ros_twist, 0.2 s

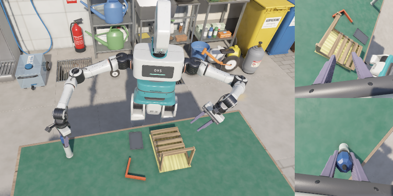R 511 -558 151, 7 -7 -99, -71 -71 0, 34. L 437 246 314, 3 -55 -84, -58 -69 43, 50. Base. Camera 1306 -53 1395, -71 0 -71, -5 100 4

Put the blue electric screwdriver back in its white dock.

right_twist: {linear: {x: 0.000, y: -0.001, z: -0.030}, angular: {x: 0.00, y: 0.00, z: 0.00}}
right_gripper: {position: 0.000}
left_twist: {linear: {x: 0.000, y: 0.000, z: 0.000}, angular: {x: 0.00, y: 0.00, z: 0.00}}
left_gripper: {position: 0.050}
cmd_vel: {linear: {x: 0.000, y: 0.000}, angular: {z: 0.00}}
